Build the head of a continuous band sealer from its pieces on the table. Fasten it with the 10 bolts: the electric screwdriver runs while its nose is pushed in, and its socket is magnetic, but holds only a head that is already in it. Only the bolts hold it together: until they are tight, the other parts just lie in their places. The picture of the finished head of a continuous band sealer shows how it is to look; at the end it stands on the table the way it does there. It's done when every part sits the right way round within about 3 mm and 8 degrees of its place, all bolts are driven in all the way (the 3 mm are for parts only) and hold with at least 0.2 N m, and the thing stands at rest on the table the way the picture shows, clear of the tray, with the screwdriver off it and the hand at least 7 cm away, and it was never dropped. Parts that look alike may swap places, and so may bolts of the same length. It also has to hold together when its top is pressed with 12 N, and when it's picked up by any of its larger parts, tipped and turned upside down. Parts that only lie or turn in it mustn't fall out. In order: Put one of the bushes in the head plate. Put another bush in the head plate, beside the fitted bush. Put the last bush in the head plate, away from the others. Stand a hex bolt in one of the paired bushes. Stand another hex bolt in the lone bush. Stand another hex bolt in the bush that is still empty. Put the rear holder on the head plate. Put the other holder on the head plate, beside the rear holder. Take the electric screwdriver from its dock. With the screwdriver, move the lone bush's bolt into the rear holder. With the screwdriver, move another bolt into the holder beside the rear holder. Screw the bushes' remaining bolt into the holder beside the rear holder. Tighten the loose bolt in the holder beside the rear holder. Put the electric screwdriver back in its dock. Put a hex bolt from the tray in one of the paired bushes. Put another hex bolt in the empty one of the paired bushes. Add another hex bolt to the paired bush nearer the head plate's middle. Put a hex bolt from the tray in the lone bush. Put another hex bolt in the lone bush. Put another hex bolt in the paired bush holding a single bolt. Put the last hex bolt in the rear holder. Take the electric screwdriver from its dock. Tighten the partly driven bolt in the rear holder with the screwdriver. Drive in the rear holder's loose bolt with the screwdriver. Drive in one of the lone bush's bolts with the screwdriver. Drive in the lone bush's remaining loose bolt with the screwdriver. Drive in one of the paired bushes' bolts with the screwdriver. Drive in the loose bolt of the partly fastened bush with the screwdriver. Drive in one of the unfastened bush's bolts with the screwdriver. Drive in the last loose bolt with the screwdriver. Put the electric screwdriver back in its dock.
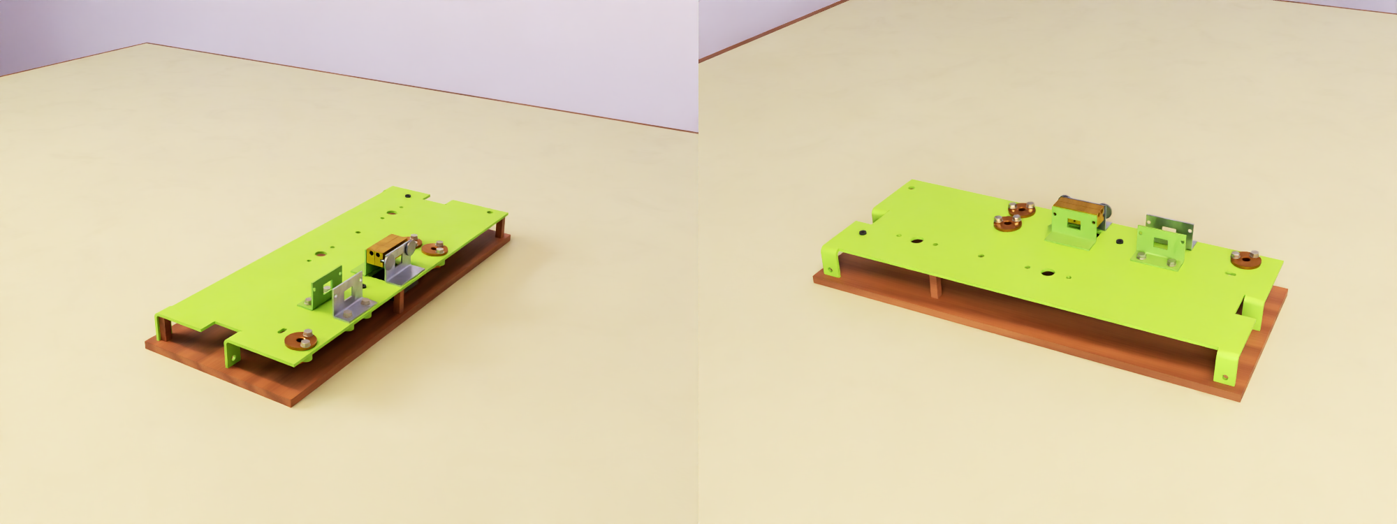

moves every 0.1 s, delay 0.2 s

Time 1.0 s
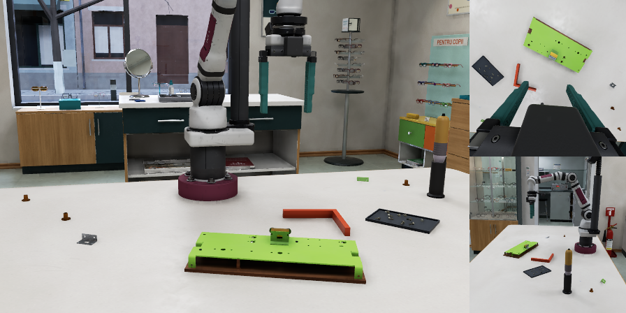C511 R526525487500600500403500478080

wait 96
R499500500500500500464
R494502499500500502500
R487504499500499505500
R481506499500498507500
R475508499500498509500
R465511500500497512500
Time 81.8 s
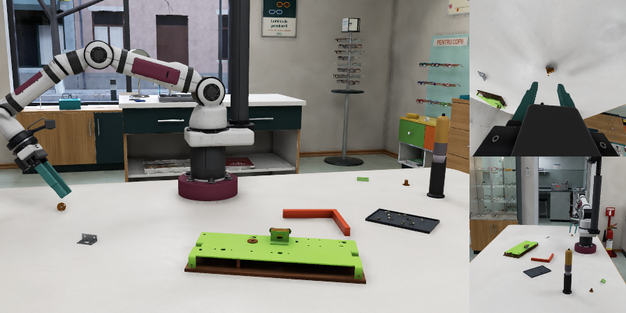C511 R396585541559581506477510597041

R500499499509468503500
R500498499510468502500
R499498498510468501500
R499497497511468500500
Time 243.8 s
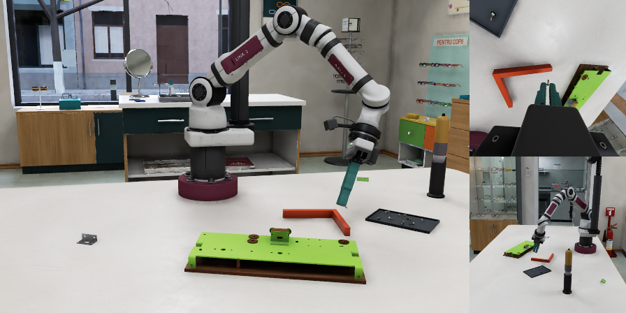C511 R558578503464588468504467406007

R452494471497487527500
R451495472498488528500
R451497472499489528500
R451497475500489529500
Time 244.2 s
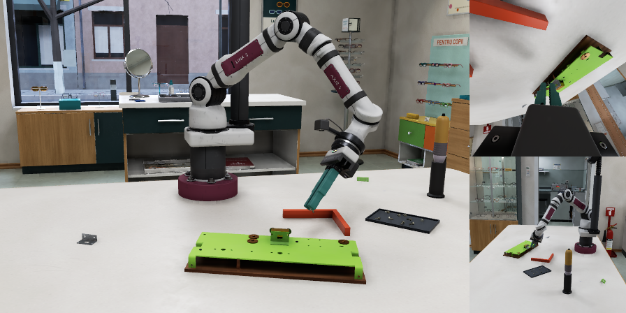C511 R536576490440566454536471411007

R455497478501490527500
R463500483501492523500
R471504487501494518500
R480507491501496512500
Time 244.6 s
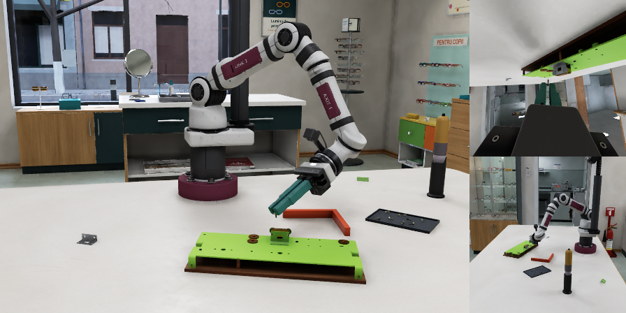C511 R517575481427542446555490417007

R487508494502497508500
R492508496501498505500
R495508497501499503500
R497507498
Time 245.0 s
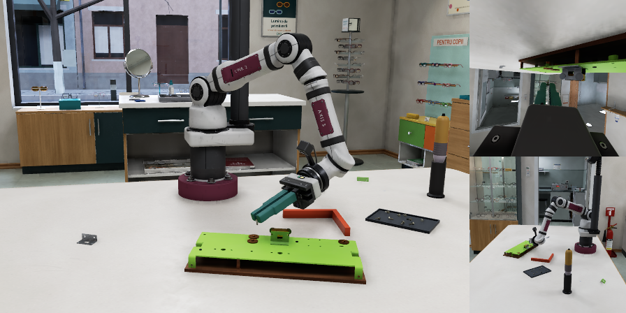C511 R511578478424533443560499420007

R499506499
R499505499
R499504499
R500504499
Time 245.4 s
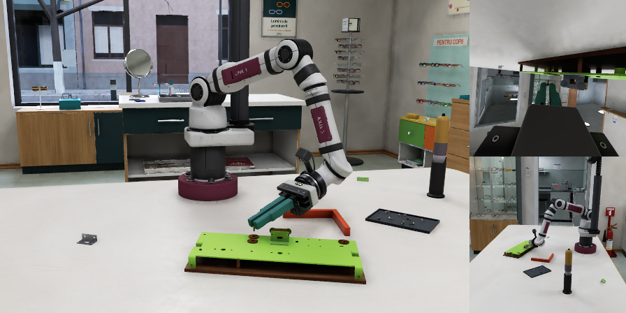C511 R510581477424532443560500420007

R500503500500499501500
hold
R500500500500500500500
hold
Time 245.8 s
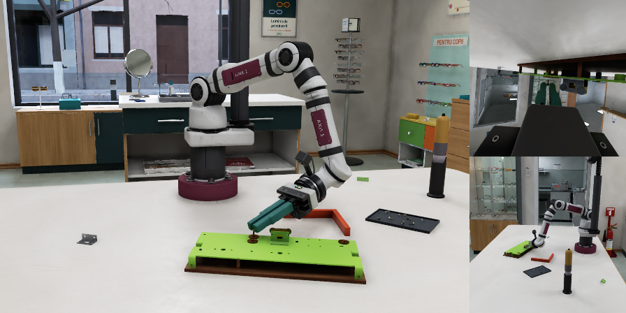C511 R510582477424532443561500420007

hold
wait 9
R500501501
R500502501
R500503501
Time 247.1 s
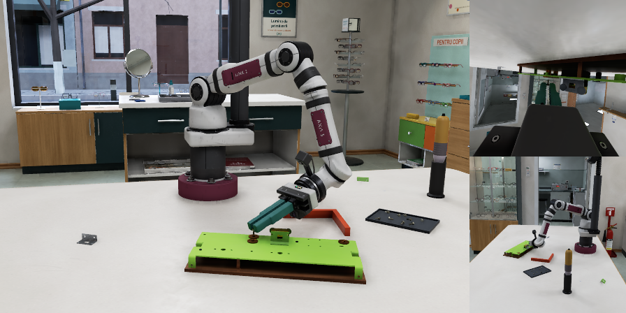C511 R510582477424532443560500420007

hold
R501502500
hold
R500501500
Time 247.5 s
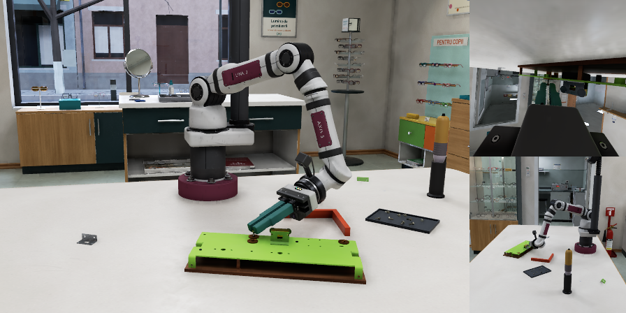C511 R510583477424532443560500420007

R500502501
hold
R500502500
R500502500
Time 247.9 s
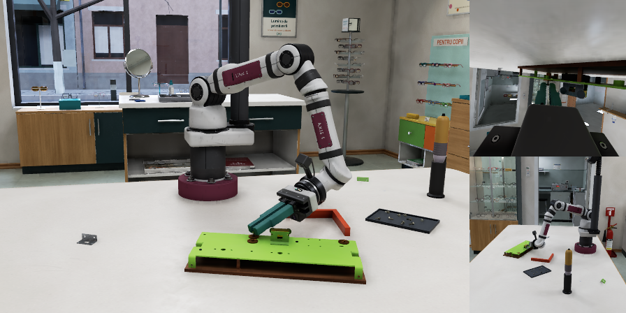C511 R510584477424532443560500420007

R500502500
R500502500
R500502500
hold
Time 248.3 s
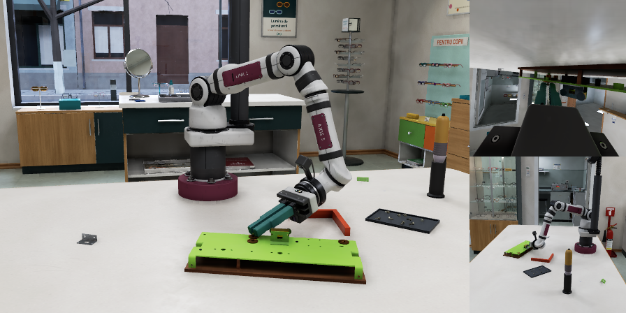C511 R510585477424532443560500420007

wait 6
R500501500500500500514
R500501500500500500505
R501500500
hold
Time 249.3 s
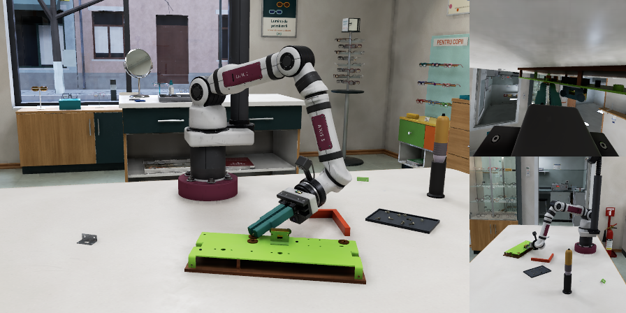C511 R510585477424532443560500420008

hold
hold
hold
hold
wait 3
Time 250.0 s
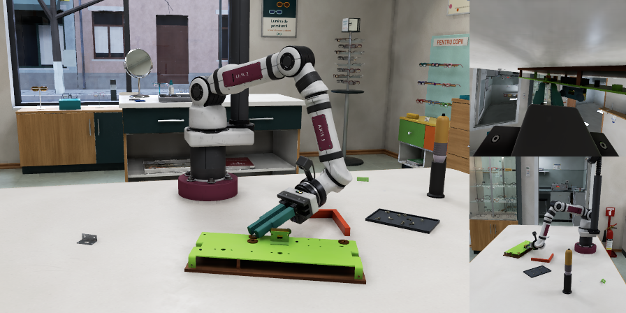C511 R510585477424532443560500420012

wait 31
R500499500
R499498500
R499497500
R499495500
R499493500
R500490500
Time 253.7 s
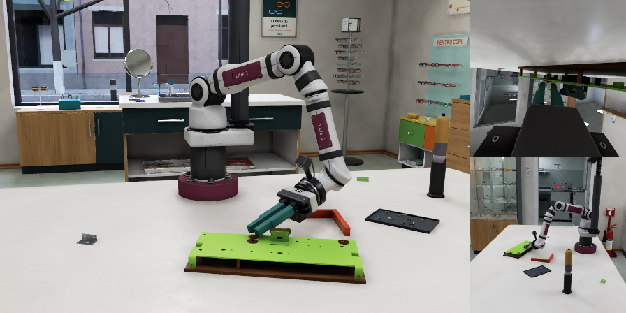C511 R510583477424532443560500420012

R502485500500501499500
R512483505498503492500
R528482511497506483500
R540488518497508477500
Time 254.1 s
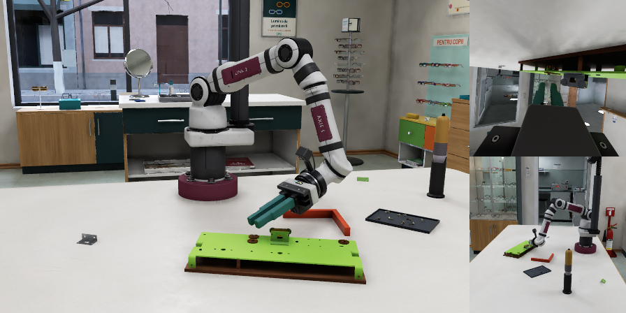C511 R512578478425535444559497419012

R546496522497510473518
R548501524498512471500
R549501525500513470500
R549502526501513471500
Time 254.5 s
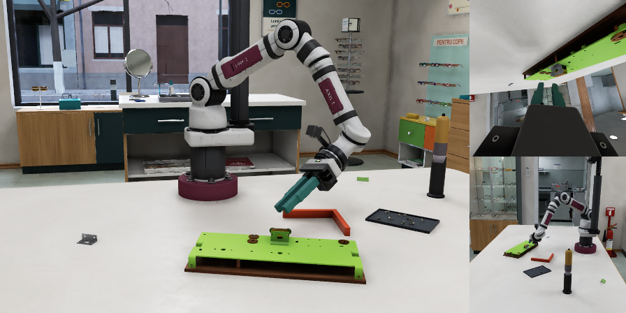C511 R530575486435558451542474413030

R550504527502513472500
R551506527504514473500
R551507527505514473500
R550508526506514474500
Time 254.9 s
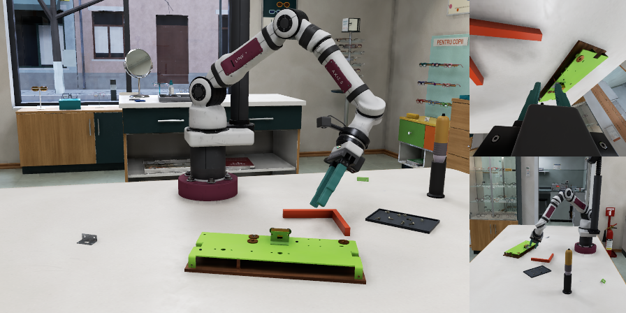C511 R550576497454581463513465407030

R548508526506515476500
R547508528507516477500
R546507530508516478500
R545506531509516479500
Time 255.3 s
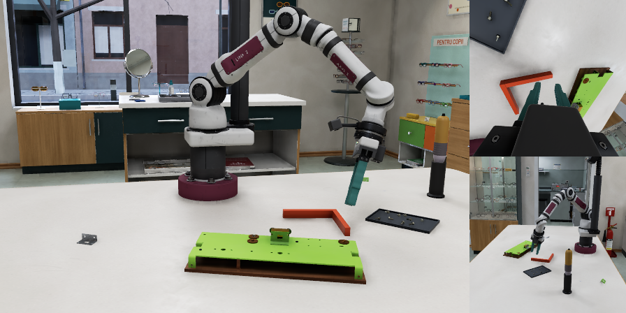C511 R570579508478595477482472406030

R544505532510516481500
R538505528509513484500
R528507521507510488500
R518508514505507492500
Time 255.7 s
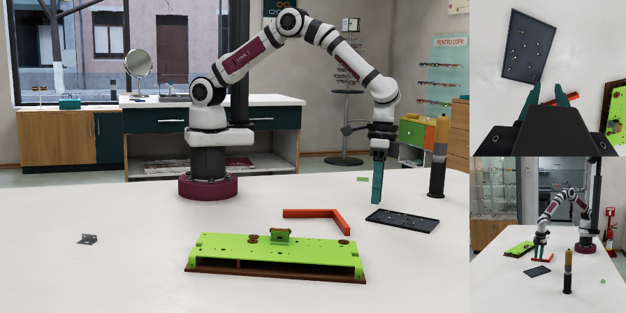C511 R587581521499600490458491410030

R511509510504504495500
R506509506502502497500
R503508503501502498500
R502504502
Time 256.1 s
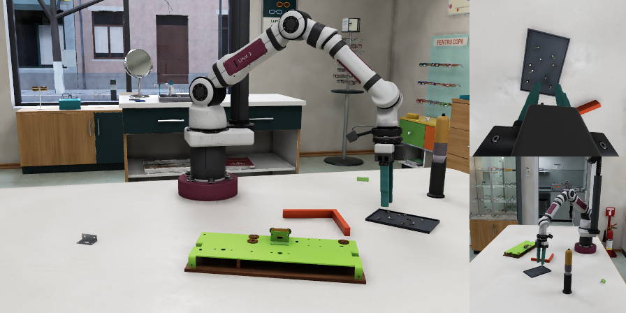C511 R593585525506600495451499413030

hold
hold
hold
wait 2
R500501500
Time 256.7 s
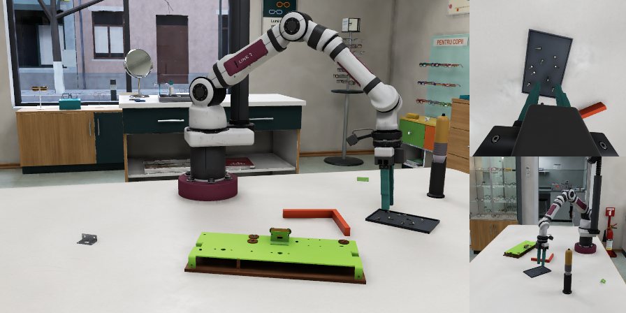C511 R593586526507600495450500414030

hold
R500500500
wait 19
R500501500500500500484
R500504500
R500506501
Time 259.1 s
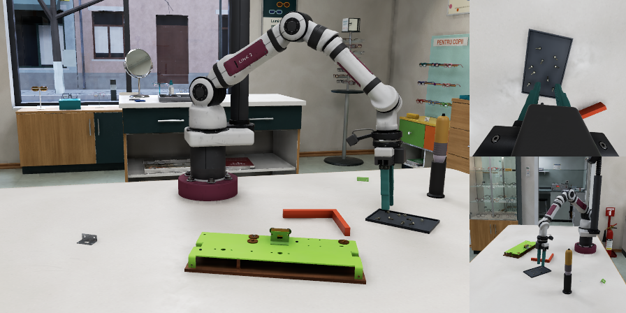C511 R593586526507600495450500414030

R500509501
R500510500
R500509500
R500508500
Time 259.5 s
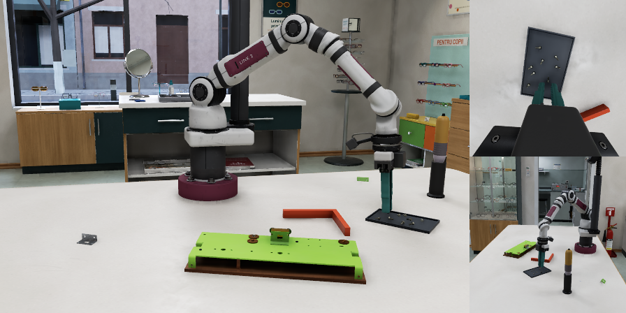C511 R593590526507600496450500414014

R500507500
R500505500
R500503500500500499500
R500503500
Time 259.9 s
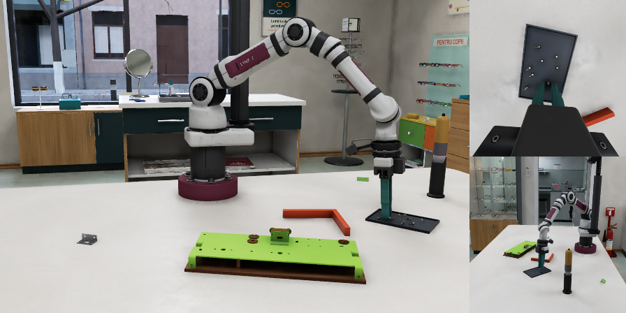C511 R593593526507600496450500414014

hold
R500501500
R500501500
R500501500500500500487
hold
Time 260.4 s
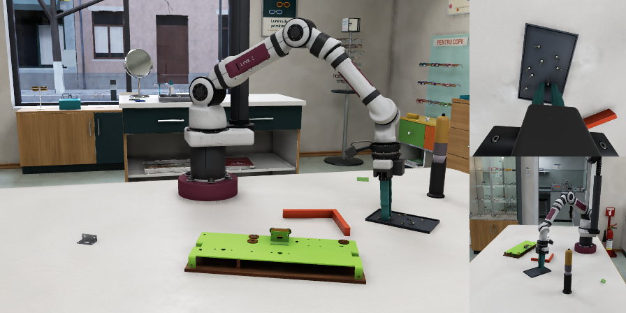C511 R593593526508600496450500414014

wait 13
R500500500
R500499500
R500497499500499501500
R499495499
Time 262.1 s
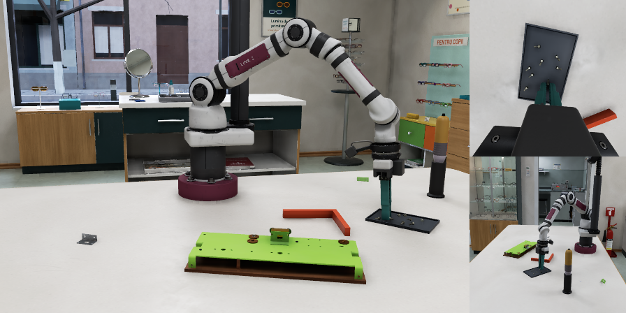C511 R593593526508600496450500414007

R498494497499498501500
R497492495498496501500
R494490491496492504500
R491490486493489507500
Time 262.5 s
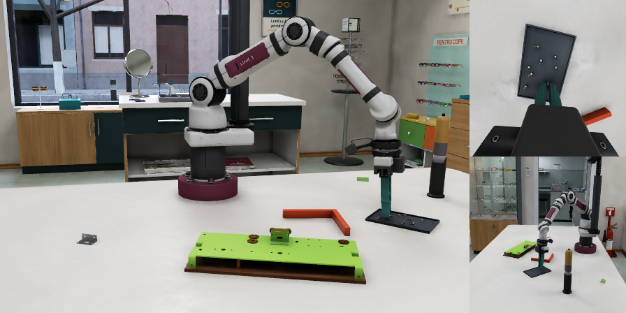C511 R592591524507600495453498412007

R486489479490483510500
R482489473487477514500
R479489470486475517500
R479490469485476519500
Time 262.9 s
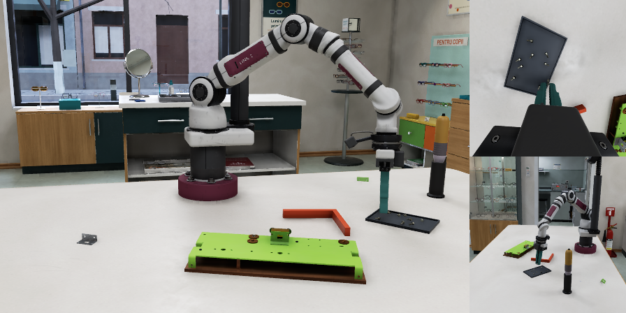C511 R587586516496598483476482405007

R479490468485476520500
R478490468485477522500
R477492469486478523500
R477493469487479524500
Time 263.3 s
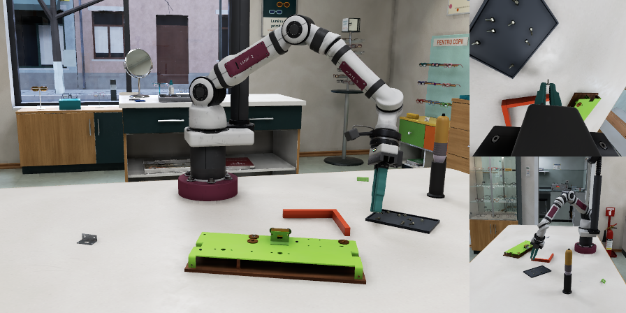C511 R578582504480589460517463409007

R478493469488479525500
R480493469488480526500
R479493470488481527500
R478493470489482528500
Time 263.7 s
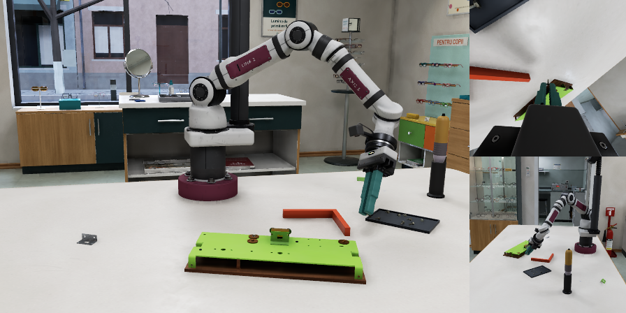C511 R569579491467572439555462426007

R478495470490483528500
R479497471491484527500
R482498476492486523500
R486499481494489519500
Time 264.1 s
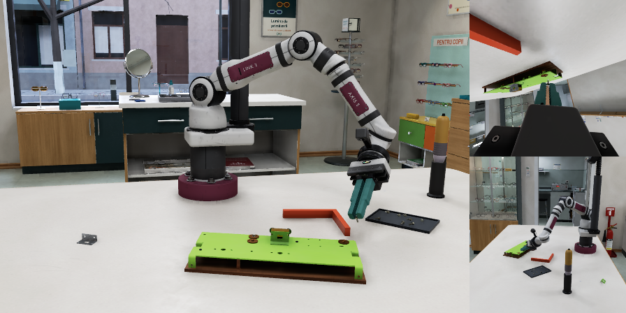C511 R561577480461551423580478444007

R490502486496492514500
R492506489497494511500
R495508493498496507500
R497508496499498504500
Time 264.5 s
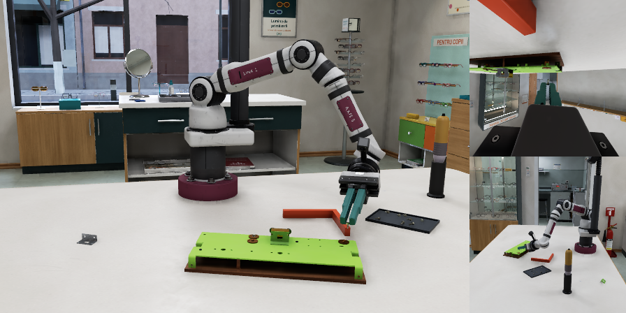C511 R556577473462535415591495458007

R499506498
R499506499
R500505500
R500503500
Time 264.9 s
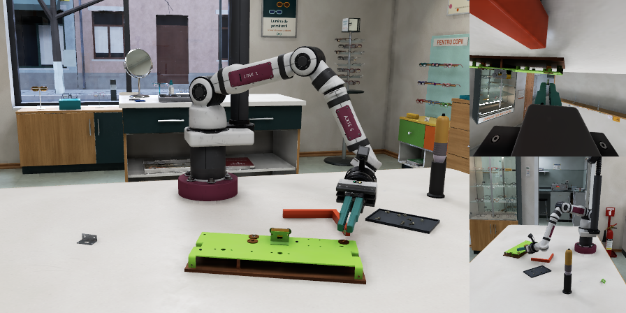C511 R555581471462532413592500460007

R500502500
R499502500500500501500
hold
hold
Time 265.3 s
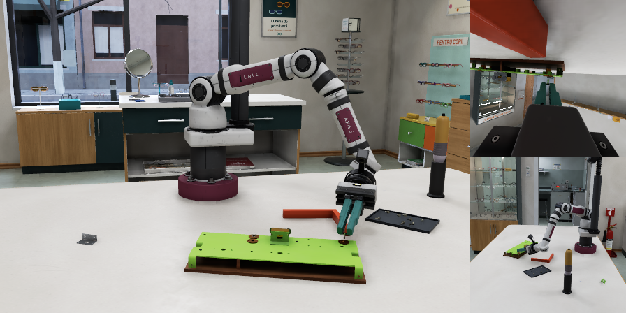C511 R555582471462532413592500460007

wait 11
R500501500
R500502500
R500502500
R500502500
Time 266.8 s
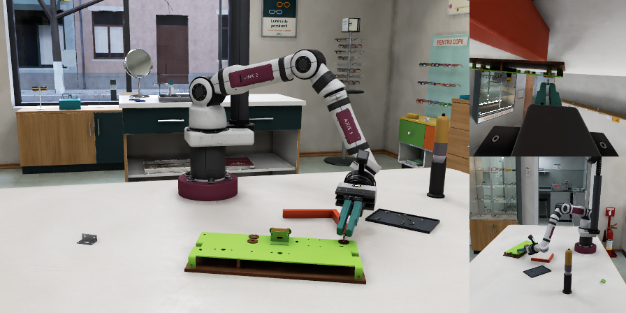C511 R554582471462532413592501460007

R500502500
hold
R500501500
R500501500
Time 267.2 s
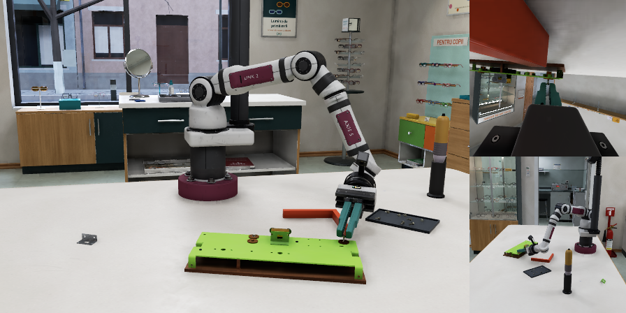C511 R554583471462532413592501460007

R500502500
R500502500
R500502500
R501502501
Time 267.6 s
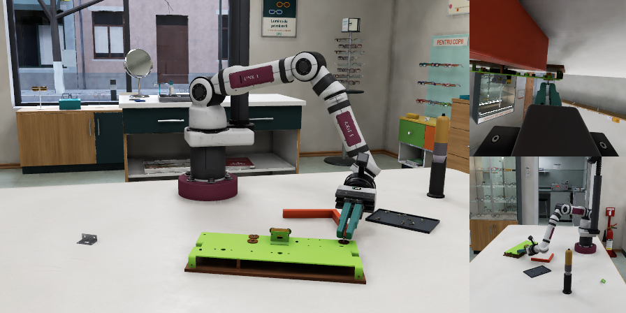C511 R554584471462532413592501460007

R501503501
R500503500
hold
hold
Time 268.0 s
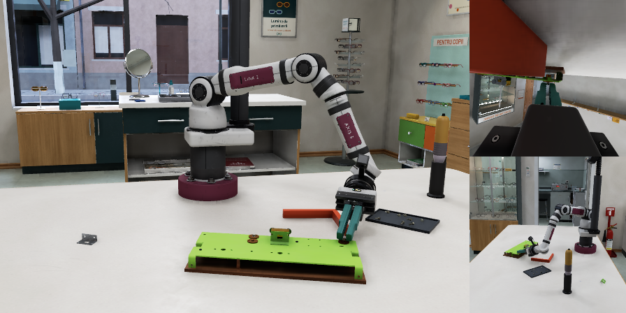C511 R555585471462532413592501460007

hold
hold
hold
hold
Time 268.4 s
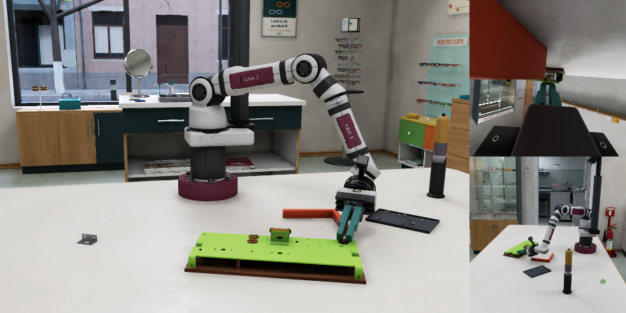C511 R555585471462532413592501460007

hold
hold
R500500500500500500515
R500500500500500500505
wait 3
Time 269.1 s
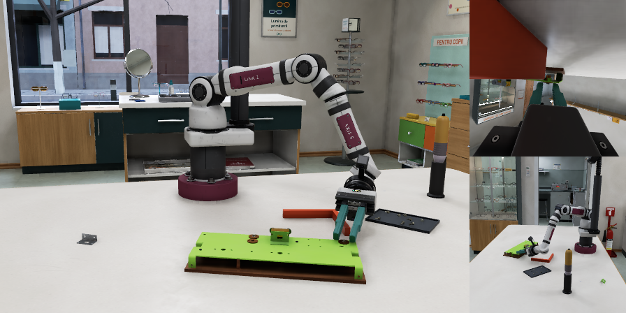C511 R555585471462532413592501460013

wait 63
R501499500500500500518
R501498500
R501496500500500499500
R501495500
R502493501499501497500
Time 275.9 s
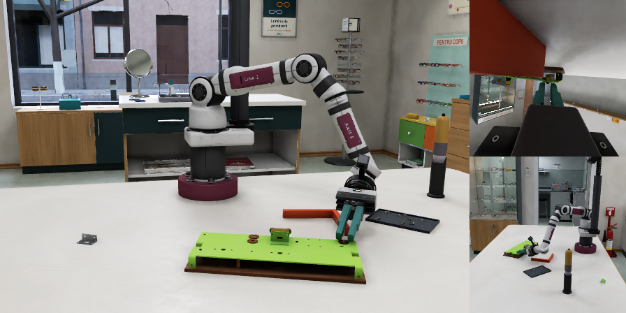C511 R555584471462532413592500460021

R502491502498503494500
R504490504497506489500
R507493506495509483500
R510495508494512477500
